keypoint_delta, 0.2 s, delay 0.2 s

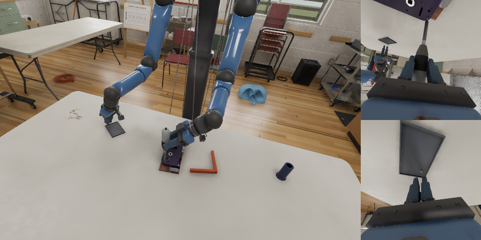R -360 677 766, -31 94 18, -44 2 -90, 9. L -12 557 516, -78 62 -3, 4 0 -100, 34. Base. Camera 724, 5 64 77, 100 -8 0

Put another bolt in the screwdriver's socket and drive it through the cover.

R492514501507502501500500495 L500499500500500510501500490 B500500500
